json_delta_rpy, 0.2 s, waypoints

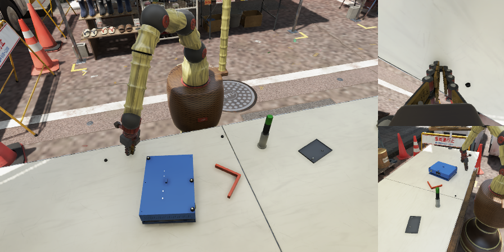R 402 -450 37, -21 -23 -95, 73 -68 0, 6. Base. Camera 1221 -277 961, -70 13 -70, 22 98 -4

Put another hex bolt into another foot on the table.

{"arm": {"position": {"x": -6.5, "y": -7.2, "z": -0.8}}}
